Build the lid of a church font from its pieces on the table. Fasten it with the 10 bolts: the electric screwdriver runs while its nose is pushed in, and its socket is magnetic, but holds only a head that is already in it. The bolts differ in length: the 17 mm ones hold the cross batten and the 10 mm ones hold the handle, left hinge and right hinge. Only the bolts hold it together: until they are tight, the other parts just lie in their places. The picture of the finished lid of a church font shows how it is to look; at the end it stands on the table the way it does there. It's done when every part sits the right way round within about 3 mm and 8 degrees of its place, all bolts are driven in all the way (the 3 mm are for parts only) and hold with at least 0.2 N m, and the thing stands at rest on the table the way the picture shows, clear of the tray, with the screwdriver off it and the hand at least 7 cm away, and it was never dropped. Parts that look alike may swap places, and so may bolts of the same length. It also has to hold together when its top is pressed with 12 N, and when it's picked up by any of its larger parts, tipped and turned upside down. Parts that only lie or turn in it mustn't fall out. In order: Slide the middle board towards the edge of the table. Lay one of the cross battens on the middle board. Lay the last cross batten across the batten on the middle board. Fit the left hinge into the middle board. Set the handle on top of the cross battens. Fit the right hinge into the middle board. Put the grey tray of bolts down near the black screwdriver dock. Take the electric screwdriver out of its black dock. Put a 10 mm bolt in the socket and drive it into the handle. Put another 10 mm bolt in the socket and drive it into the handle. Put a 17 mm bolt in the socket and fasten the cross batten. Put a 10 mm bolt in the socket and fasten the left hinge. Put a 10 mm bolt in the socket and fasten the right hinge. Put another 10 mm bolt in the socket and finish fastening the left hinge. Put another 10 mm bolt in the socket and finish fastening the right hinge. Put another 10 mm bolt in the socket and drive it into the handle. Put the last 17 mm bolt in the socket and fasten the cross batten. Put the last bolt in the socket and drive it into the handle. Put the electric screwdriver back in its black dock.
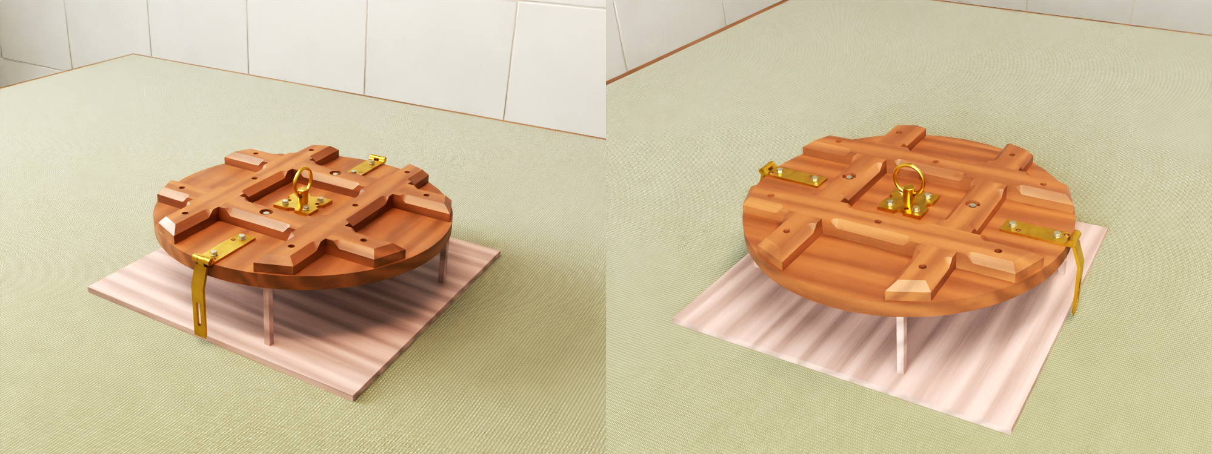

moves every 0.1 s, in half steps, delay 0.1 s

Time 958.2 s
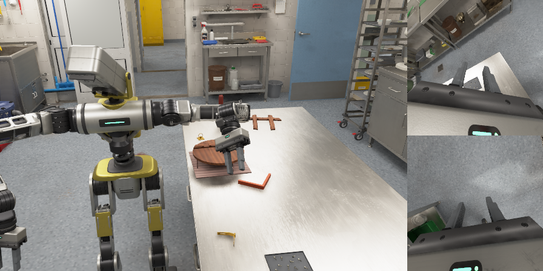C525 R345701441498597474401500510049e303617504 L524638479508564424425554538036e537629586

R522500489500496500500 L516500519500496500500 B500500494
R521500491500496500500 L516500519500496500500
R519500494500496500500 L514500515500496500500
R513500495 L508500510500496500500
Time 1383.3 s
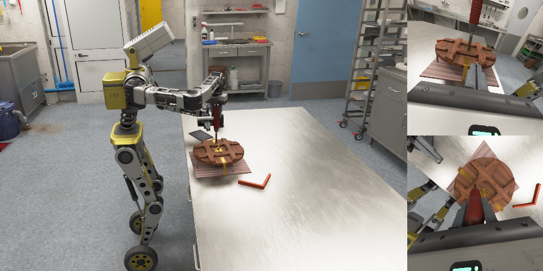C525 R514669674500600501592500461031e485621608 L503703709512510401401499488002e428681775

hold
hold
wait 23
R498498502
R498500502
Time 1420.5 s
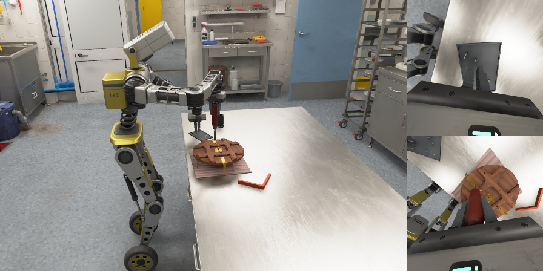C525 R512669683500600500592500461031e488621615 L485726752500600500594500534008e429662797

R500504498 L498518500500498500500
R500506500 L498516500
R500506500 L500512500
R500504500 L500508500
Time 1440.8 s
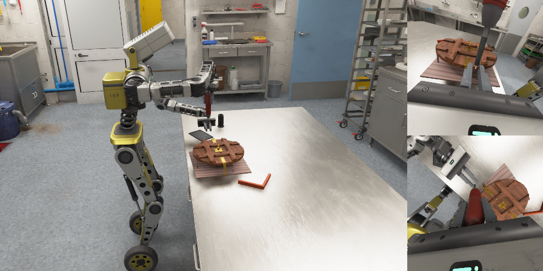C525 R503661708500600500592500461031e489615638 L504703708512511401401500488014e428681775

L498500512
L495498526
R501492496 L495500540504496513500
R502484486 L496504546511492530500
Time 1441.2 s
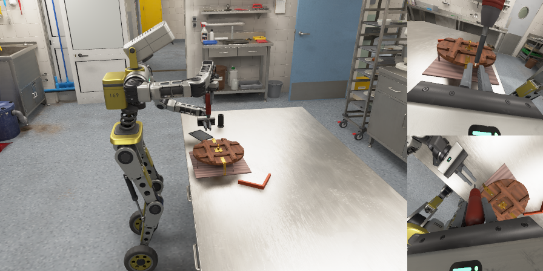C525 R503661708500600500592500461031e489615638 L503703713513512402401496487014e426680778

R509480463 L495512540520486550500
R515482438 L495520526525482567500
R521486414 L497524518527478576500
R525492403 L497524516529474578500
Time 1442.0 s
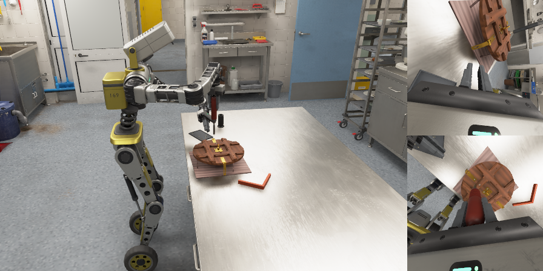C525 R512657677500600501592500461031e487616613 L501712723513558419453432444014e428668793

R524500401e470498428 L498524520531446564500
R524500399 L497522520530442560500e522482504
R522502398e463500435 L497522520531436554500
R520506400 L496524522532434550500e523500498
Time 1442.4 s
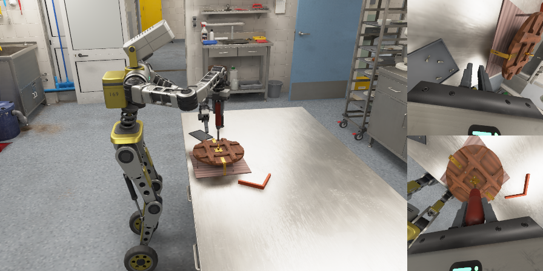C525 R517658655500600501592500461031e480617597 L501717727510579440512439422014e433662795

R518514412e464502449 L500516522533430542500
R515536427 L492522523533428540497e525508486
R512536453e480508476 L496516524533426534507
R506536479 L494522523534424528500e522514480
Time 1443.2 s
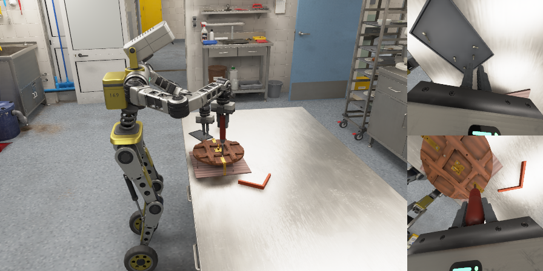C525 R521667636500600500592500461031e471621584 L499725737503600493596496474011e442663788

R498504500 L499506508509478506500
L499502504504492503495
R498500502
R500500502
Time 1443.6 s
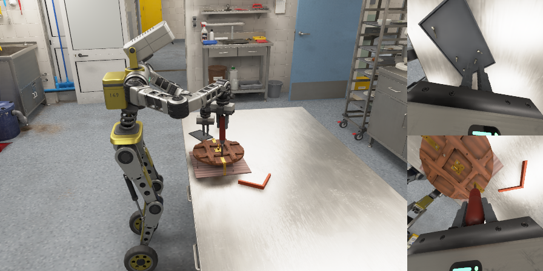C525 R521668636500600500592500461031e471621584 L499726738500600500599500488007e444664785

hold
hold
hold
hold
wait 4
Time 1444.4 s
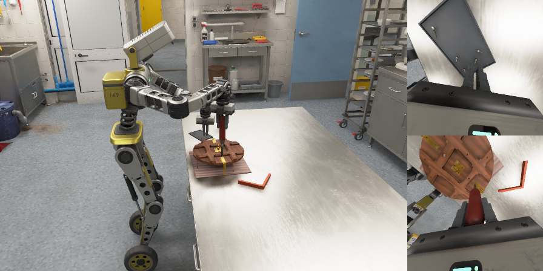C525 R521669636500600500592500461031e471621584 L499726738500600500599500487008e444664785

hold
hold
hold
hold
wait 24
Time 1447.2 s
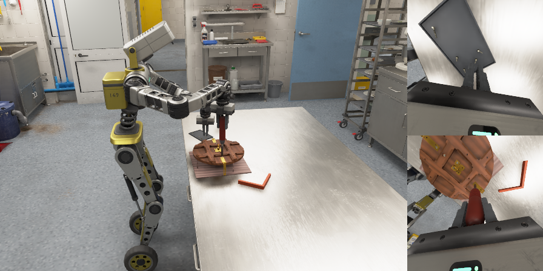C525 R521669636500600500592500461031e471621584 L499726738500600500599500487008e444664785

hold
hold
hold
hold
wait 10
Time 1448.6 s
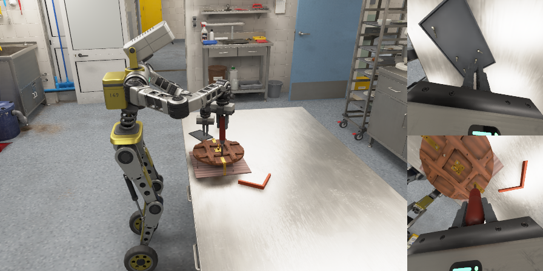C525 R521669636500600500592500461031e471621584 L499726738500600500599500487008e444664785

hold
hold
hold
hold
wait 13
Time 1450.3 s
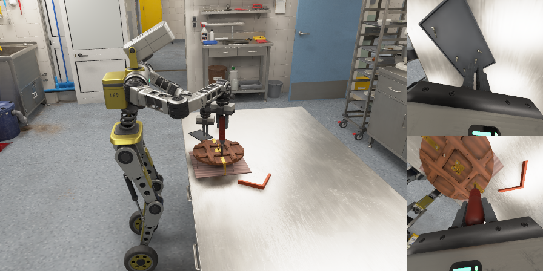C525 R521669636500600500592500461031e471621584 L499726738500600500599500487008e444664785

hold
hold
hold
hold
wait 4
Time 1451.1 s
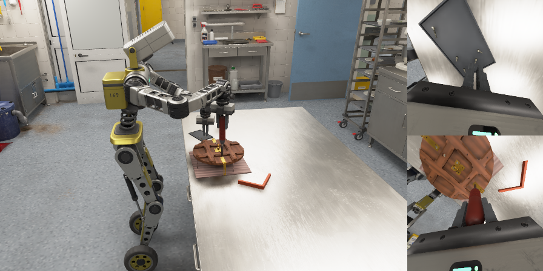C525 R521669636500600500592500461031e471621584 L499726738500600500599500487008e444664785

L500504500
R500500502 L498510500500502500500
R500502502 L498514500
R500506500 L498516500500502500500
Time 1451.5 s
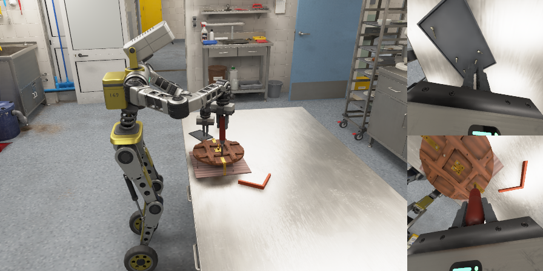C525 R521669637500600500592500461031e471621584 L499727738500600500599500487008e444665785

R500506500 L498516500500502500500
R500506500 L500514500
R500504500 L502510500
R498504500 L500506500
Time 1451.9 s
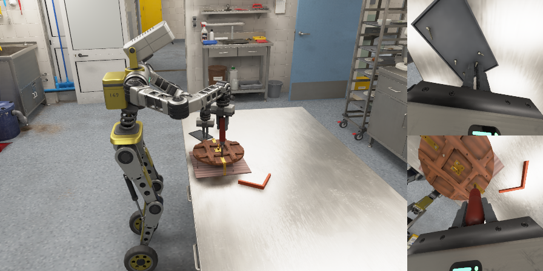C525 R521671637500600500592500461031e471622584 L498730738499600500599501486008e444665784

hold
hold
R500498500
L500502502500500500492
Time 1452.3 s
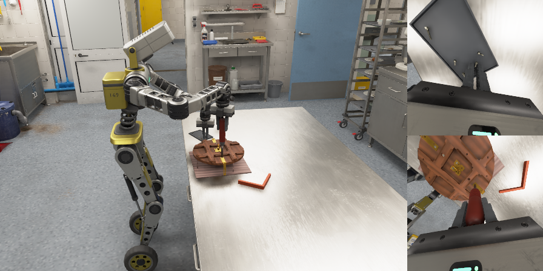C525 R521671637500600500592500461031e471622584 L499730738500600500599500486008e444666784

hold
hold
hold
hold
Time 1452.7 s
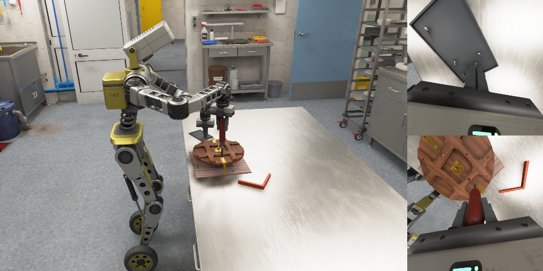C525 R521671637500600500592500461031e471622584 L499730738500600500599500486002e443666784

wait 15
R500500500 L498500500
R500504500 L498494500
R500508500 L500478500498502500500
R500512500 L504458499496506497500
R500512500 L505452493491520496500
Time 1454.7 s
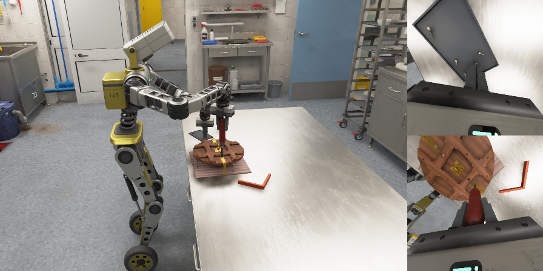C525 R521671637500600500592500461031e471622584 L498729738500600500599500485002e443665785

R500512500 L505460485483538493500
L506470479474554487500
L507480473468566484500
L505486470465572480500
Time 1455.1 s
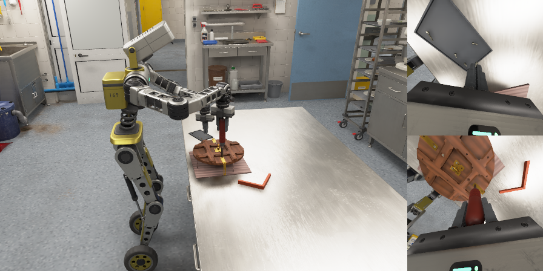C525 R521672637500600500592500461031e471623584 L499719735505599484589488455002e441661790

L506488468466574476500
L505488470467572470500
L505488470468568462500
L505486472467566458500
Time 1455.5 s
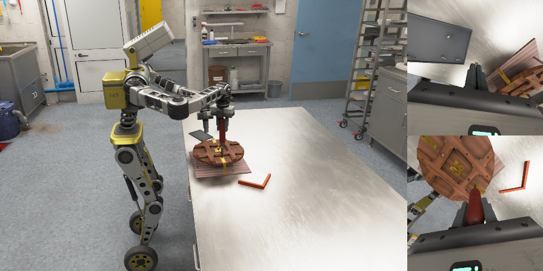C525 R521672637500600500592500461031e471623584 L500717729507591460555463425002e438661793

L503484470467566456500
L505484470470562450500
L505484470471556444500
L503484472470552440500
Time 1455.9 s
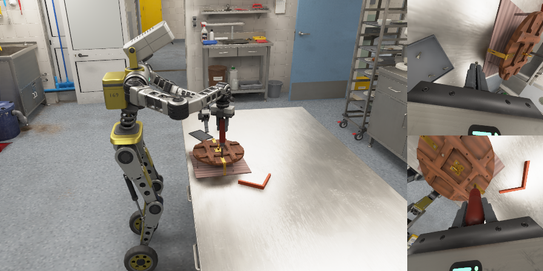C525 R521672637500600500592500461031e471623584 L501713723510576435500435424002e434663794

L505484472470550438500
L505484472471546434500
L505484472472542430500
R498508500 L503484474472536428500
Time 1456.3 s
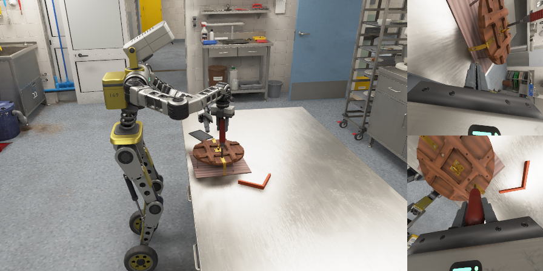C525 R521672637500600500592500461031e471623584 L502710717513554417445434449002e430669791

R498510500 L504482476472530426500
L504482476473524424500
L504482476472520426500
L503486480479516437500
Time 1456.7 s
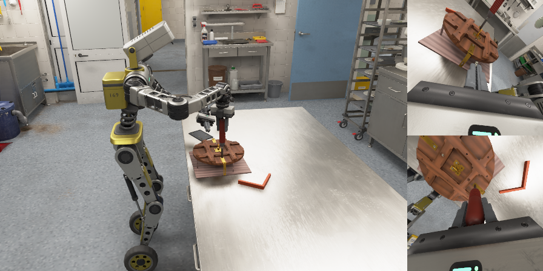C525 R521673637500600500592500461031e471623584 L503706711514528405408468477002e427677783

L502490488485512457500
L501494494492508476500
L500496498496504489500
R500510500
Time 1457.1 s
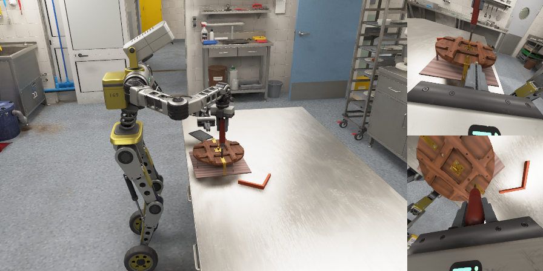C525 R521673637500600500592500461031e471623584 L503704709512511401401499488002e428681776

hold
L500502498
hold
hold
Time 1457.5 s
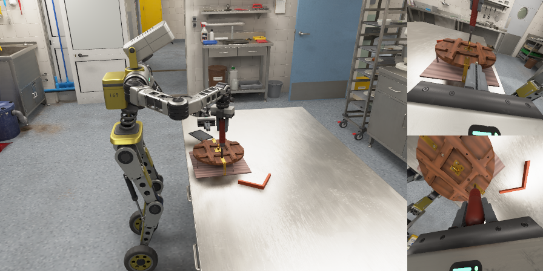C525 R521673637500600500592500461031e471623584 L503703709512510401401500488002e428681776

hold
hold
hold
hold
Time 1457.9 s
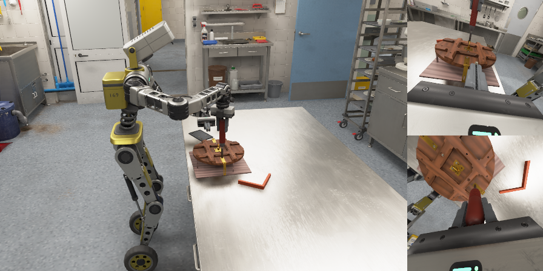C525 R521673637500600500592500461031e471623584 L503703708512510401401500488002e428681776

hold
hold
hold
hold
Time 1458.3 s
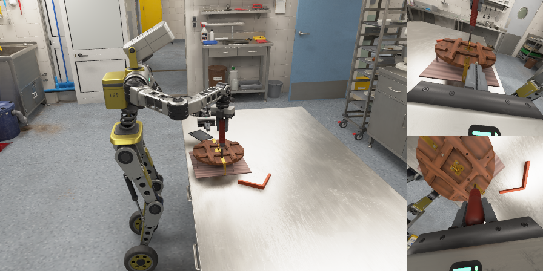C525 R521673637500600500592500461031e471623584 L503703708512510401401500488002e428681776

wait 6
L500500500
hold
hold
hold
R498504500
R498498500
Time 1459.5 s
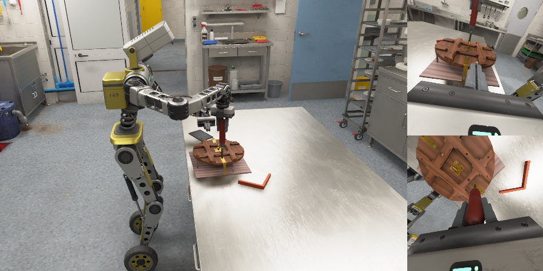C525 R521673637500600500592500461031e471623584 L503703708512510401401500488002e428681776

R498492500
R500480502
R497460508
R494446521
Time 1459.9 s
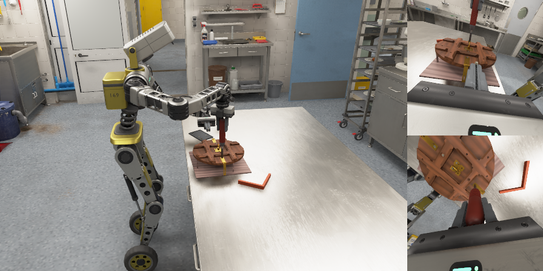C525 R521671637500600500592500461031e471622584 L503704708512510401401500488002e428681776

R490448545
R486458569
R480472588e534484549
R479482598
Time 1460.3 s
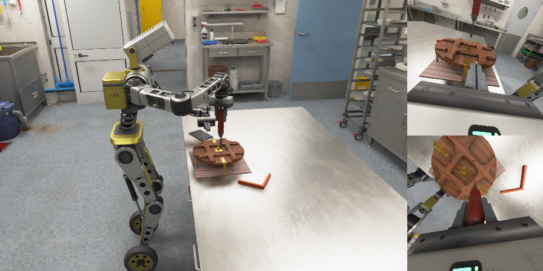C525 R518660648500600500592500461031e477618592 L503703708512510401401500488002e428680776

R478486600
R477488597
R475486597e530488570
R475486597 Le496506499
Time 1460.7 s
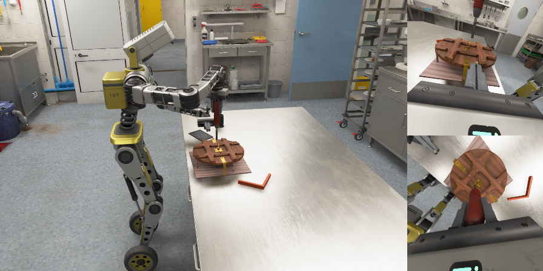C525 R514658667500600500592500461031e483617603 L503703708512510401401500488002e428680776

R475488597e523486577
R475490597 Le498504502
R477486597
R475490593
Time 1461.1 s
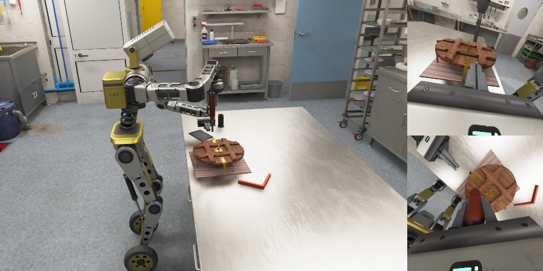C525 R508656688500600500592500461031e488614620 L503703708512510401401500488002e428681775

R478490588e503484578
R481498572
R488504545
R494508521
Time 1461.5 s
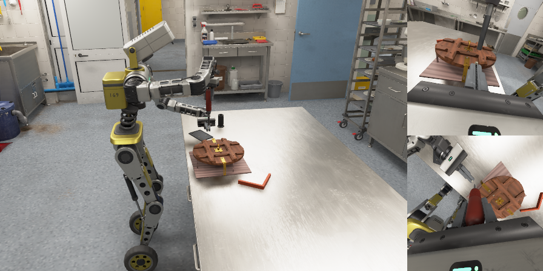C525 R503654706500600500592500461031e489612637 L503703709512510401401500488002e428681775

R499508506
R500504502
hold
hold
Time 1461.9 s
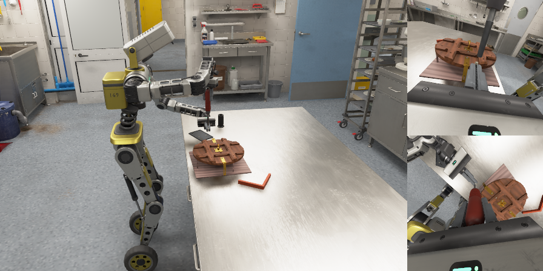C525 R503656709500600500592500461031e489613639 L503703708512510401401500488002e428681775

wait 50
R500500500
R500504498
R502508498
R502510500
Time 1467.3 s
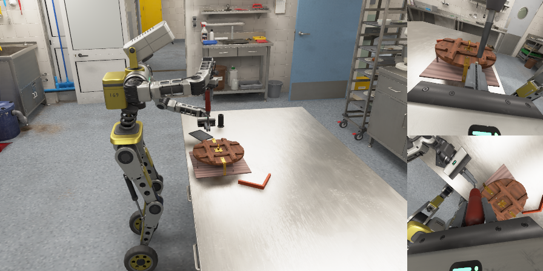C525 R503657709500600500592500461031e489614639 L503703708512510401401500488002e428681775

R500510500
R500510498
R500510498
R500510498
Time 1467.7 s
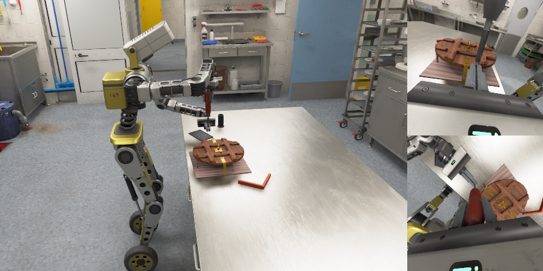C525 R503659709500600500592500461031e489615639 L503703708512510401401500488002e428681775

R500510500 L500498500
R500512500
R500512500
R500510498
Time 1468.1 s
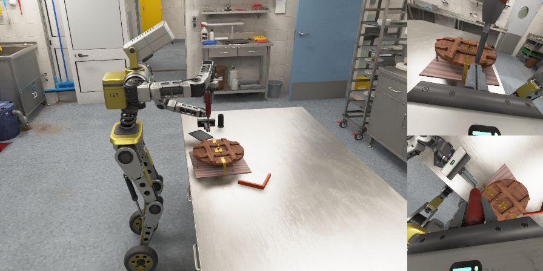C525 R503661709500600500592500461031e489616639 L503704709512511401401500488002e428681776

R500510498
R500508498
R500506498
R498502498
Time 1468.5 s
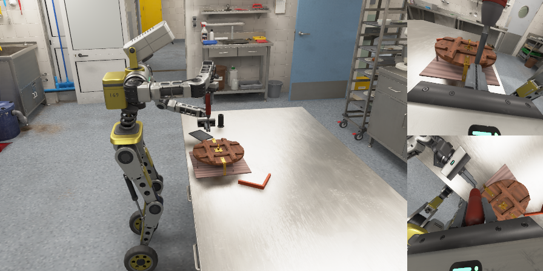C525 R503662709500600501592501461031e489616638 L503704708512511401401500488002e428681775

R498500498
R500500498
R500500498
hold
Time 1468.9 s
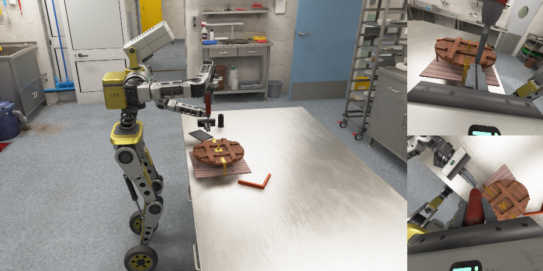C525 R503661709500600501592500461031e489616638 L503704708512511401401500488002e428681775

hold
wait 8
R498502500
R498498500
R500492500
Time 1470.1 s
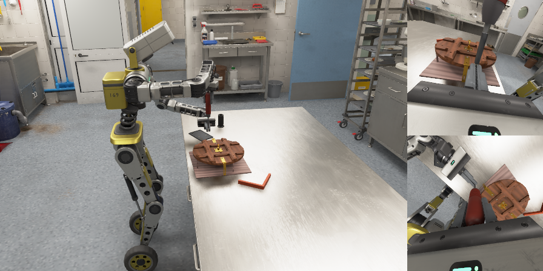C525 R503661709500600501592500461031e489616638 L503704708512511401401500488002e428681775

R500490500
R500488500
R500490500
hold
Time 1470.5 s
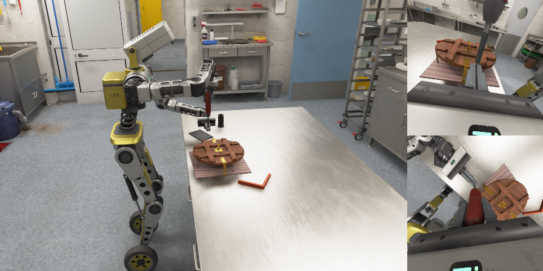C525 R503659709500600500592500461031e489615639 L503703708512510401401500488002e428681775

hold
hold
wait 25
R500500500
R500504500
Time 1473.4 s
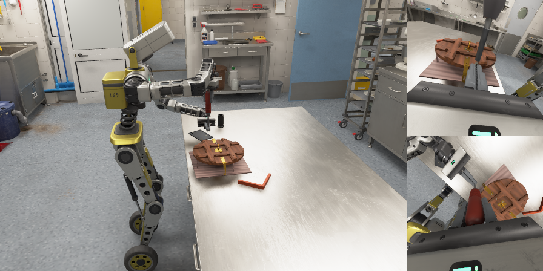C525 R503659709500600500592500461031e489615639 L503703708512510401401500488002e428681775

R500506500
R498508500
R498508502
R500508502
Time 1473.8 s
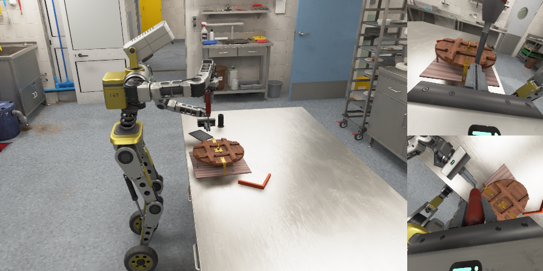C525 R503660709500600500592500461031e489616639 L503703708512510401401500488002e428681775

R500508500
R500510500
R500510500
hold
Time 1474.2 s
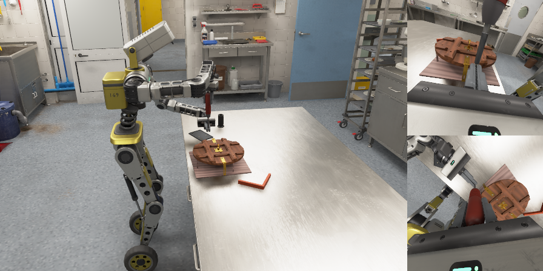C525 R503661709500600500592500461031e489616639 L503704709512511401401500488002e428681775

hold
hold
R500502500
R500500500
R500498500
